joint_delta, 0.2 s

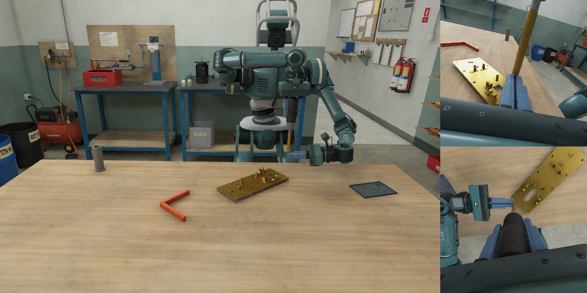R joints 109 10 -95 75 -71 94 -118, 488 0 1054, 0 0 -100, 5 -100 0, 37. L joints 40 20 -40 66 -59 78 -88, 489 10 879, -21 -97 -11, -98 21 0, 2. Torso joints 359. Base. Camera 1585 -283 1347, -93 1 -37, 0 100 0

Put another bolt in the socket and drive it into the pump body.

R498502499504498495502490 L489481517470531517468501 B500500500
